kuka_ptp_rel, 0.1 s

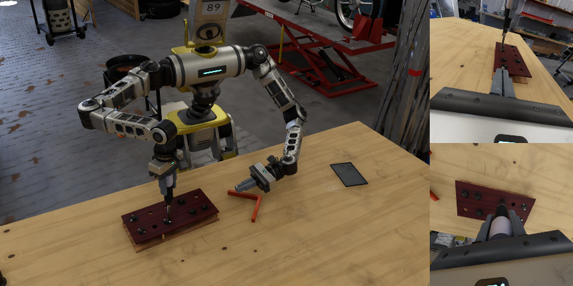R joints 80 60 -77 99 -94 95 8, 454 -311 962, 0 0 -100, 50 -86 0, 34. L joints 37 25 -57 77 -55 49 -89, 450 -50 865, 0 -98 -20, -100 0 1, 2. Torso joints 417. Base. Camera 1428 -606 1794, -76 36 -55, 42 91 0

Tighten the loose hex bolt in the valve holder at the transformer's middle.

R: PTP_REL {A1 -0.24, A2 0.13, A3 -0.08, A4 -0.09, A5 -0.15, A6 -0.29, A7 -0.22}
R: GRIP(0.0)
L: GRIP(0.3)
